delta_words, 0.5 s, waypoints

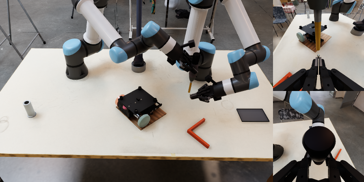R 267 624 897, 76 63 -15, -20 0 -98, 33. L 303 796 891, -85 50 17, 20 0 98, 2. Camera 937, 0 65 76, 100 0 0

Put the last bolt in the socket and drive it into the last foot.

R up 1 tipaway 0 close 10 L left 9 down 4 away 1 tipaway 0 close 2
